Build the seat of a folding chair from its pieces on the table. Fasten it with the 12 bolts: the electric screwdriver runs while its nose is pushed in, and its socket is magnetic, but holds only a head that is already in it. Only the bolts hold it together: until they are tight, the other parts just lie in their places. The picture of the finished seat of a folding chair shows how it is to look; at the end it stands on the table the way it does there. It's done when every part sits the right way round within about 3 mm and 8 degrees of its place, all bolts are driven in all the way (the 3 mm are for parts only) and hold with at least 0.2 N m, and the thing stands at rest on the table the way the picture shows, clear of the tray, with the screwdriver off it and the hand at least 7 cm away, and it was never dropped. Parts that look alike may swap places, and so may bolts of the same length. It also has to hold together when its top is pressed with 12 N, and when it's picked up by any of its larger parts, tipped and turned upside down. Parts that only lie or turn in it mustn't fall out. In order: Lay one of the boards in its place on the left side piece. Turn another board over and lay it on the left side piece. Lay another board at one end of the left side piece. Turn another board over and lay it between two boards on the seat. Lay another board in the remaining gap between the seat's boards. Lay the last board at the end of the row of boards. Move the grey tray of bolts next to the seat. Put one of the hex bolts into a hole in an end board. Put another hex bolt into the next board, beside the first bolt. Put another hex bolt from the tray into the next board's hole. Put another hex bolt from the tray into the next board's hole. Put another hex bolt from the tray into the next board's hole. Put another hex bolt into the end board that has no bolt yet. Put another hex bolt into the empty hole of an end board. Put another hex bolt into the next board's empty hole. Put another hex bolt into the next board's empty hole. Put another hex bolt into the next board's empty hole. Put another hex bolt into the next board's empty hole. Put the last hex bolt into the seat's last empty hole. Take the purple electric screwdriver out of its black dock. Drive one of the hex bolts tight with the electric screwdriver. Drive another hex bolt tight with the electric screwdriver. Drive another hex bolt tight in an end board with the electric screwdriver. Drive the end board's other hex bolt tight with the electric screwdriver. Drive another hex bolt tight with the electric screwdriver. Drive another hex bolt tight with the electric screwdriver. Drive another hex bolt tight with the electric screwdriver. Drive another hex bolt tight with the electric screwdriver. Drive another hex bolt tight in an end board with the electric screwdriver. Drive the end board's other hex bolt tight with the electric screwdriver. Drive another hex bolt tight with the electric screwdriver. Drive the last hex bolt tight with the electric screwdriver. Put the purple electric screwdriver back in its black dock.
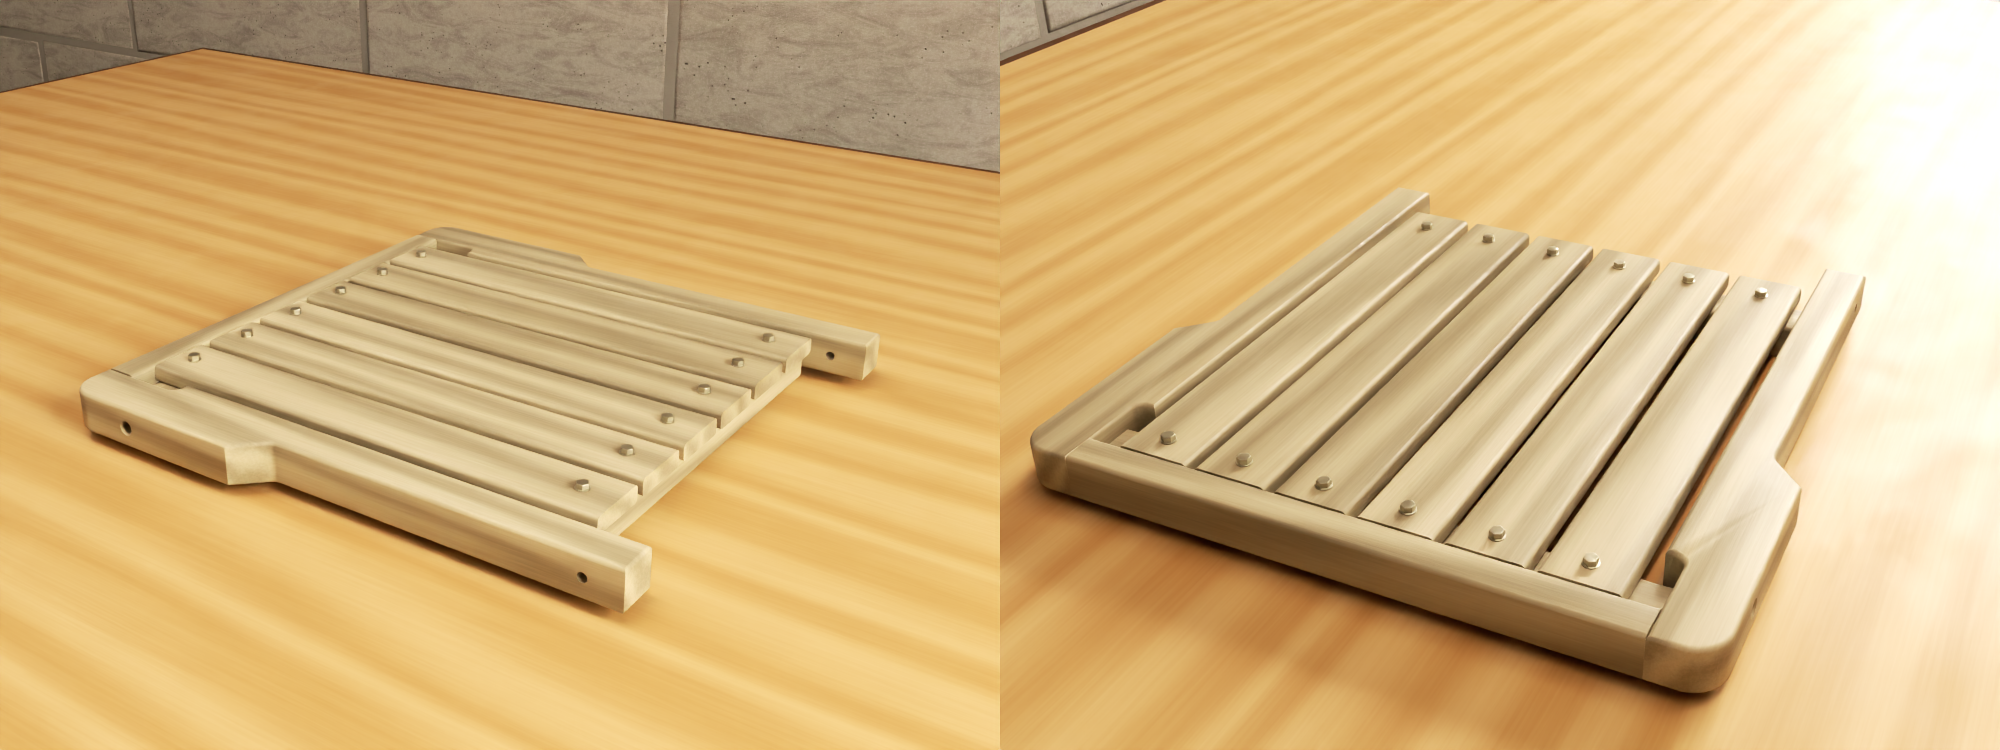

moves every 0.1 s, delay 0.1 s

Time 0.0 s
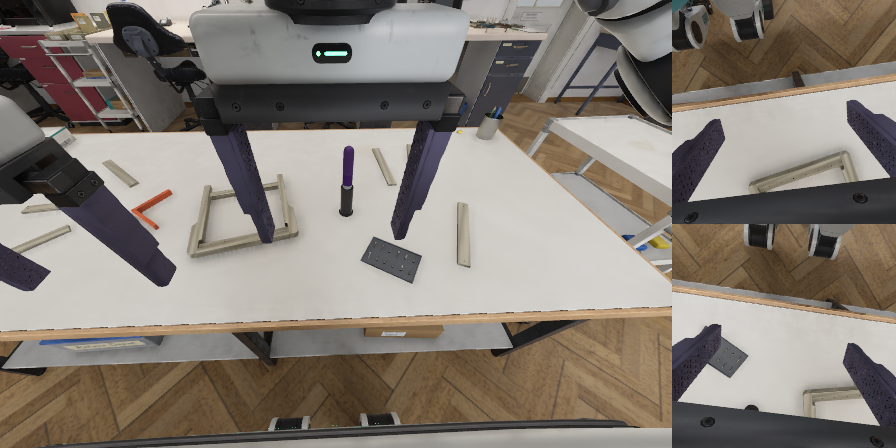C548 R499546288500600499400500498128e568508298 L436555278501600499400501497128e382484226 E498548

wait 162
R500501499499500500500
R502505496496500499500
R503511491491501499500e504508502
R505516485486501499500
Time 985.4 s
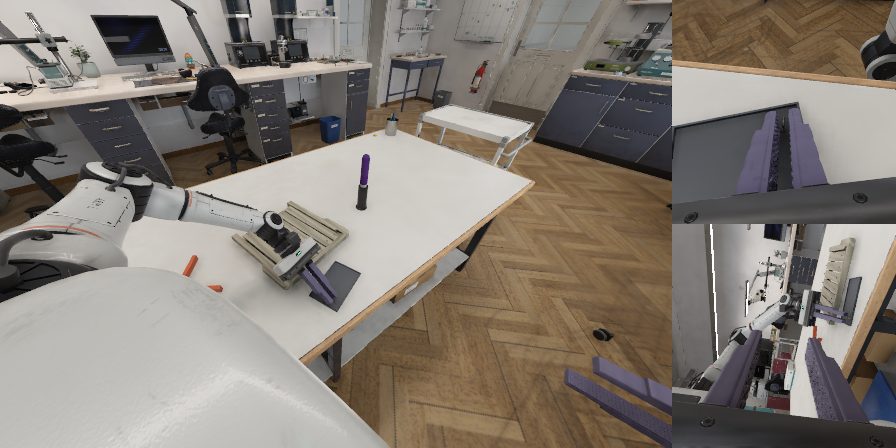C542 R589594273422500563500600499046e617561169 L497645330564564457443502418011e409553325 E538542

hold
hold
hold
L500500500500500500496
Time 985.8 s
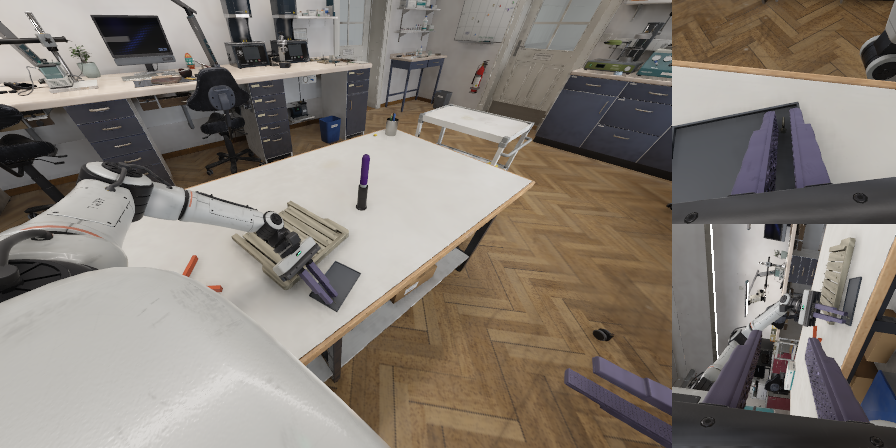C542 R589594273422500563500600499046e617561169 L497645330564564457443502418014e409553325 E538542

hold
hold
hold
hold
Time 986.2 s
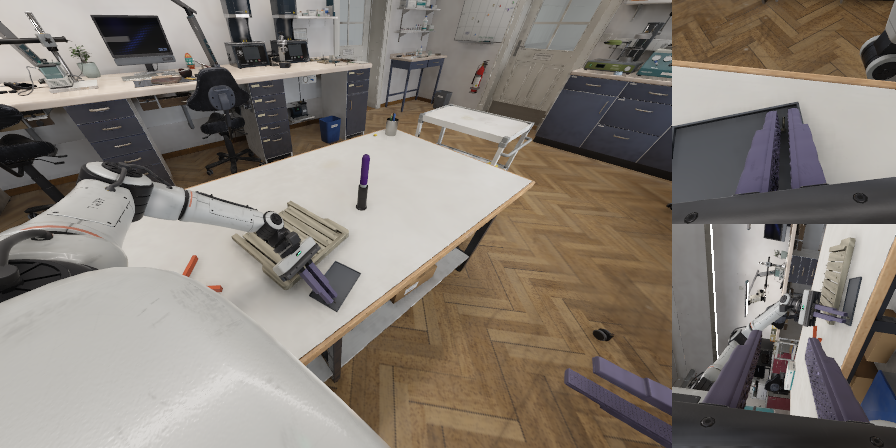C542 R589594273422500563500600499046e617561169 L497645330564564457443502418010e409553325 E538542

L500502500500502500500e505499504
L501503501500505500500
L501502501500505500500
L501502500500504500500
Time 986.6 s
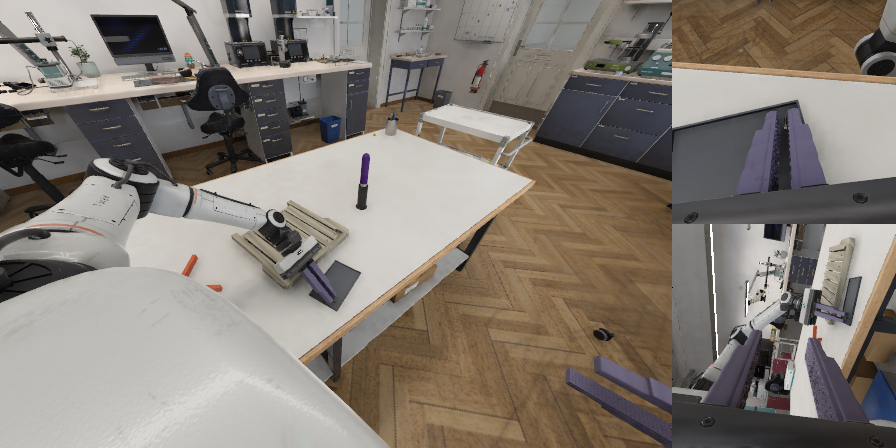C542 R589593273422500563500600499046e617560169 L498645330562564455440502420010e411552327 E538542

hold
hold
hold
L500501500500500500497
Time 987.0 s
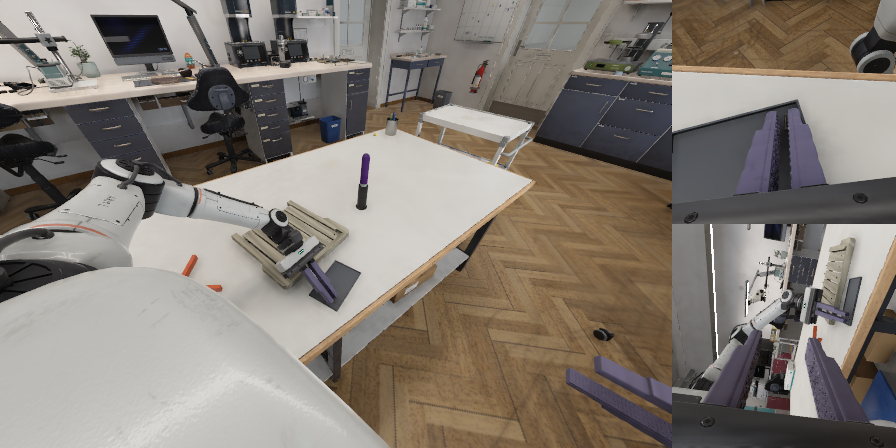C542 R589593273422500563500600499046e617560169 L498645330561564453438502422010e413553328 E538542

hold
hold
L500501500500500500505
L500502500500500500505
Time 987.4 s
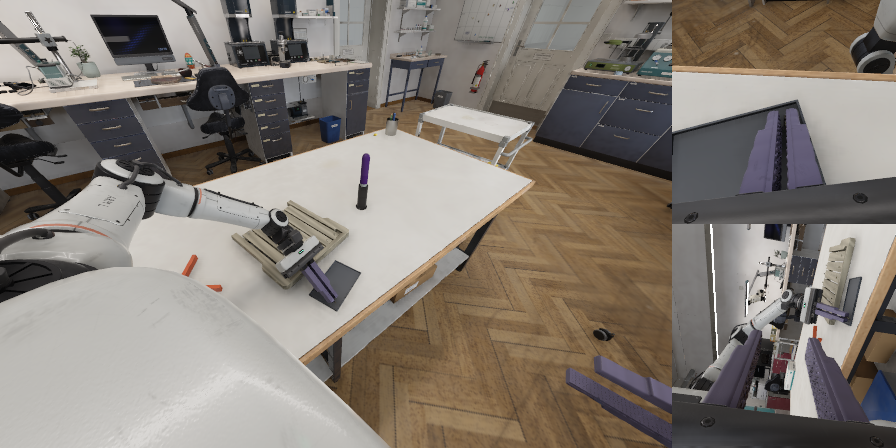C542 R589593273422500563500600499046e617560169 L498645330561564453438502422006e413553328 E538542

hold
hold
hold
hold
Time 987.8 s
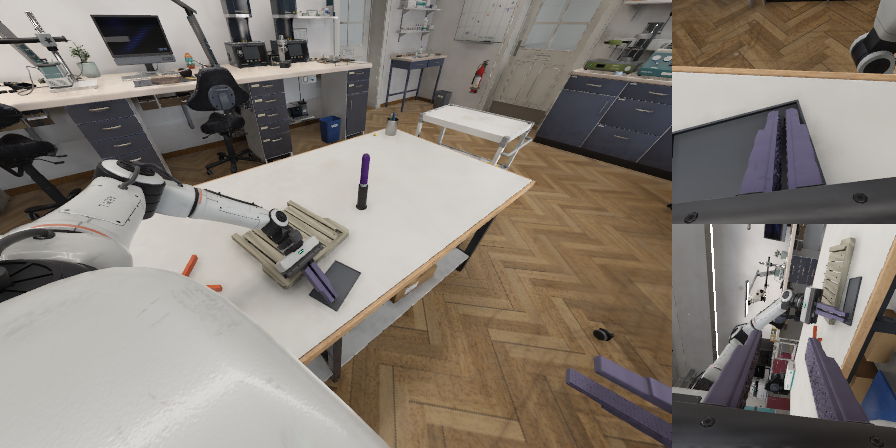C542 R589593273422500563500600499046e617560169 L498645330561563453438502422006e413553328 E538542

hold
hold
hold
hold
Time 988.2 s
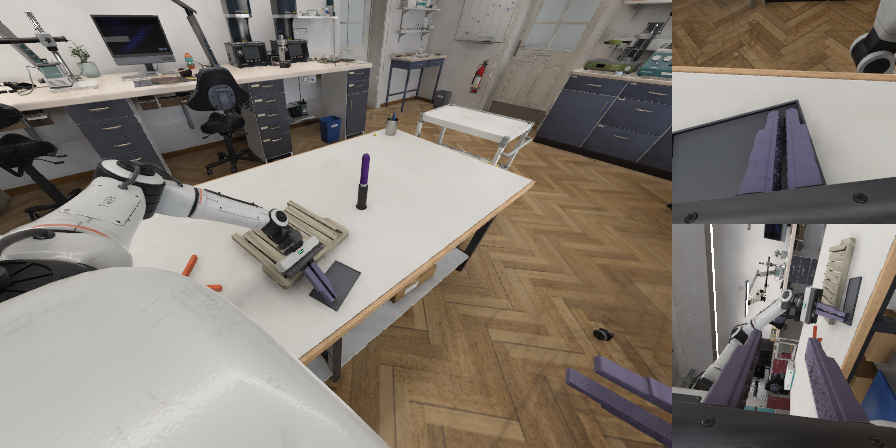C542 R589593273422500563500600499046e617560169 L498645330561563453438502422006e413553328 E538542

hold
hold
hold
hold
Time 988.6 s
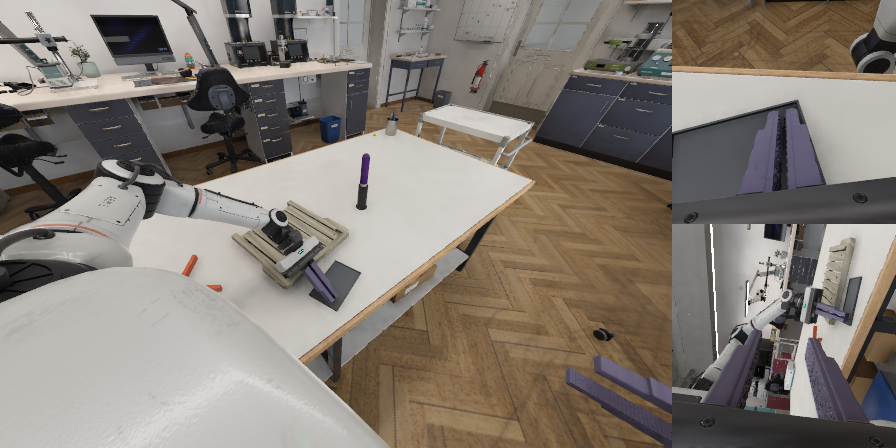C542 R589593273422500563500600499046e617560169 L498645330561563453438502422006e413553328 E538542

hold
hold
hold
hold
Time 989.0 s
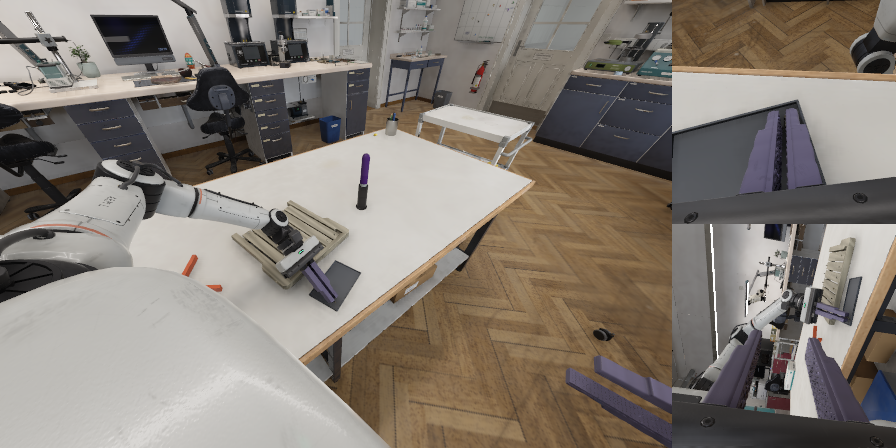C542 R589593273422500563500600499046e617560169 L498645330561563453438502422006e413553328 E538542

hold
hold
hold
hold
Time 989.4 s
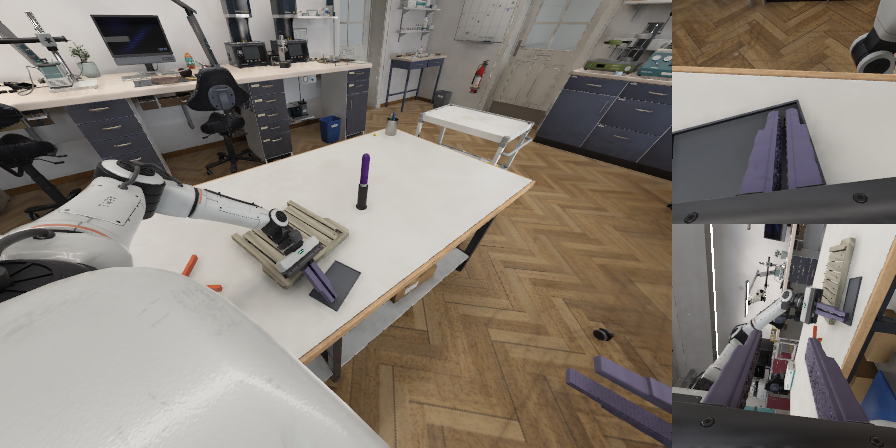C542 R589593273422500563500600499046e617560169 L498645330561563453438502422006e413553328 E538542

hold
hold
hold
hold
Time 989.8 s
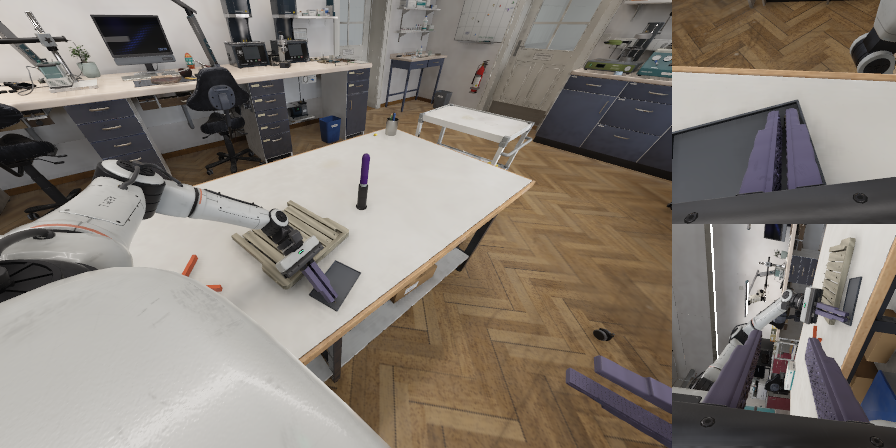C542 R589593273422500563500600499046e617560169 L498645330561563453438502422006e413553328 E538542

hold
hold
hold
hold
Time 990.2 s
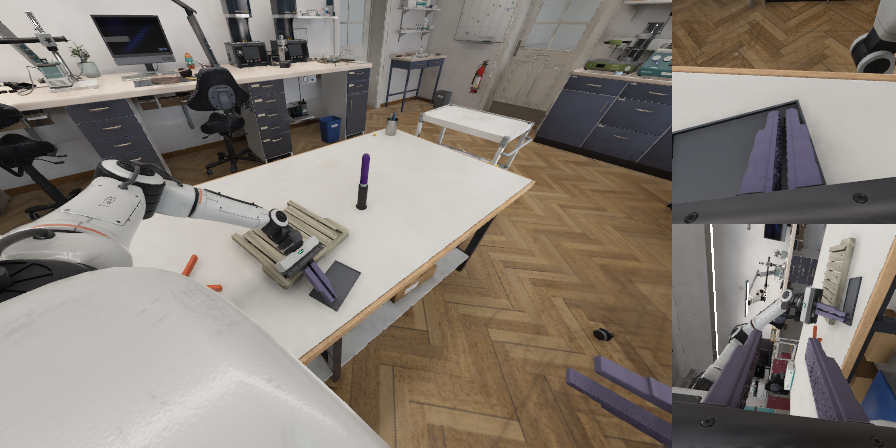C542 R589593273422500563500600499046e617560169 L498645330561563453438502422006e413553328 E538542

hold
hold
hold
hold
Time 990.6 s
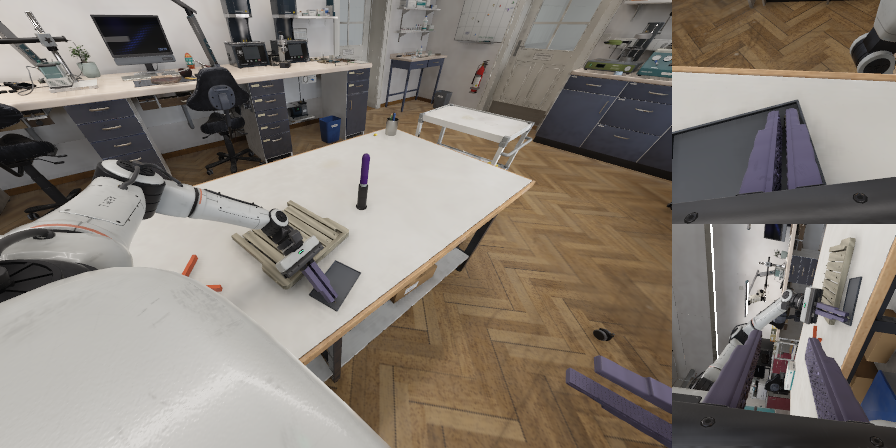C542 R589593273422500563500600499046e617560169 L498645330561563453438502422006e413553328 E538542

hold
hold
hold
hold
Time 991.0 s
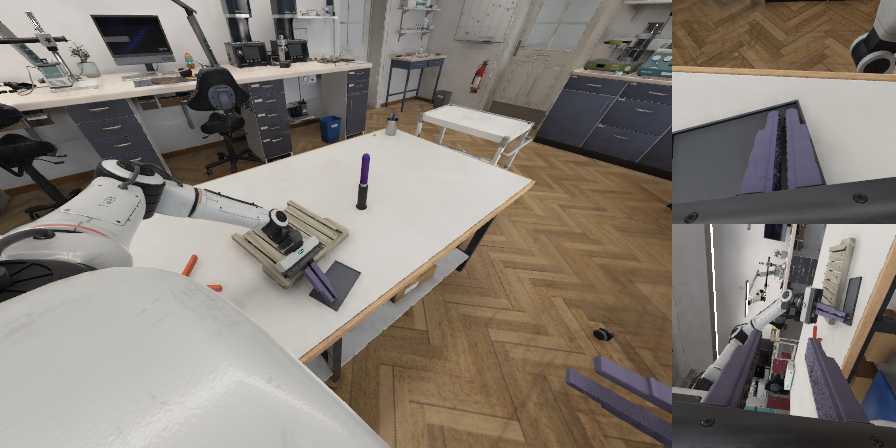C542 R589593273422500563500600499046e617560169 L498645330561563453438502422006e413553328 E538542

hold
hold
hold
hold
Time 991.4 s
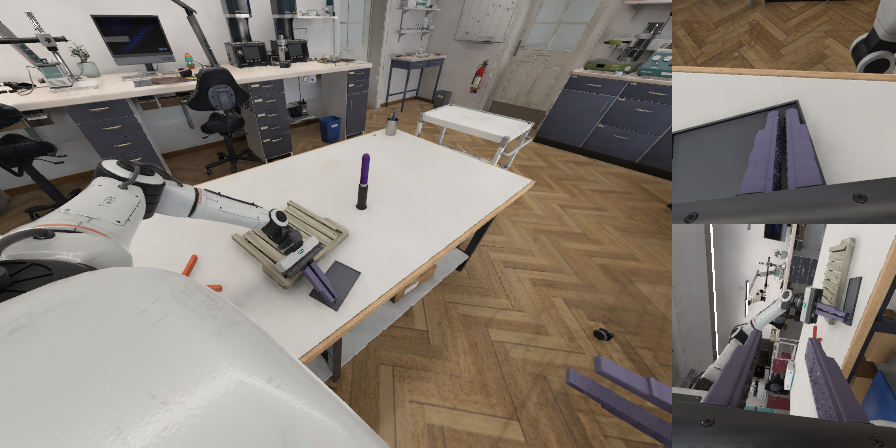C542 R589593273422500563500600499046e617560169 L498645330561563453438502422006e413553328 E538542

hold
hold
hold
hold
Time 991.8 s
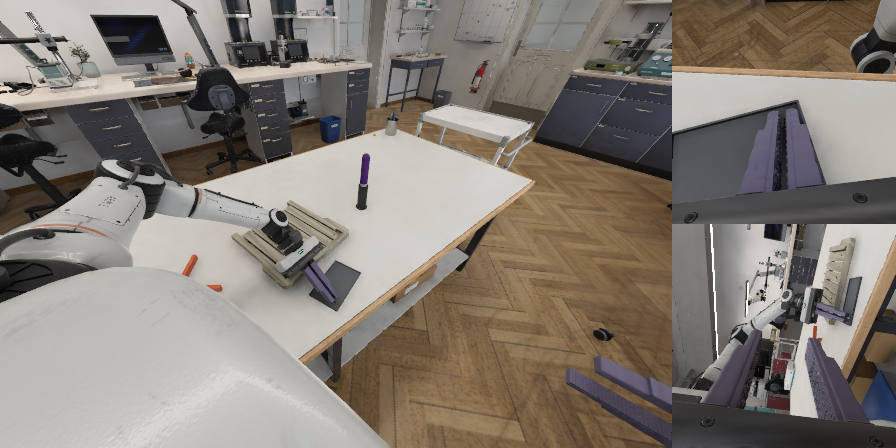C542 R589593273422500563500600499046e617560169 L498645330561563453438502422006e413553328 E538542

hold
hold
hold
hold
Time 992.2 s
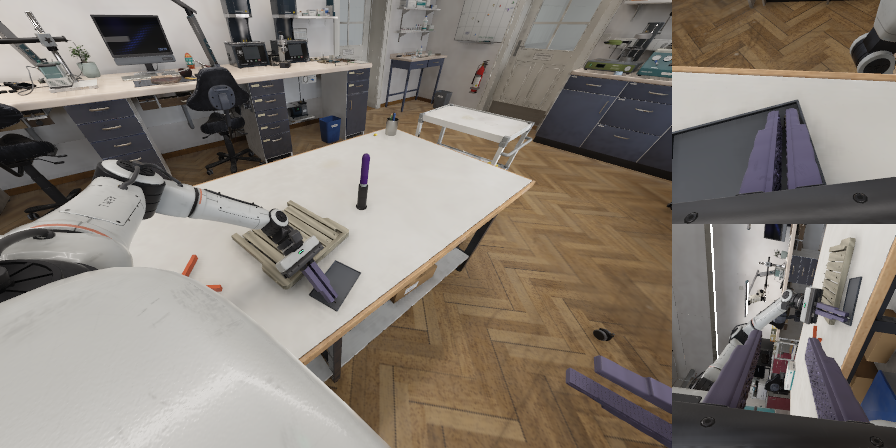C542 R589593273422500563500600499046e617560169 L498645330561563453438502422006e413553328 E538542

hold
hold
hold
hold
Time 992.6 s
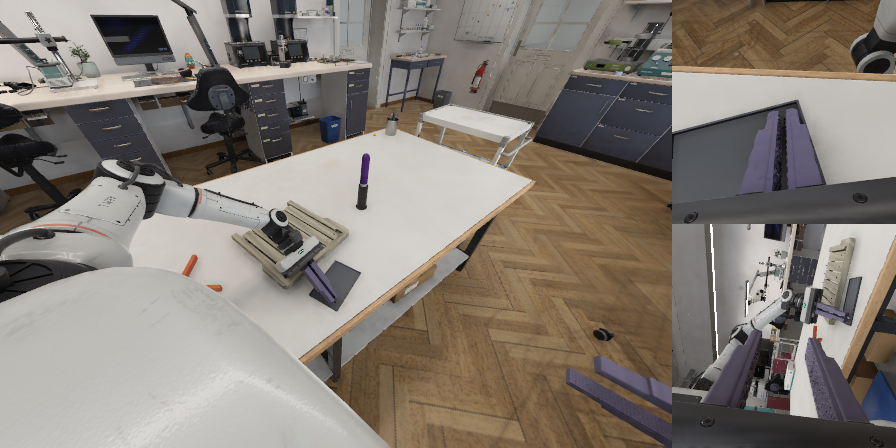C542 R589593273422500563500600499046e617560169 L498645330561563453438502422006e413553328 E538542

hold
hold
L499498500
L499488500
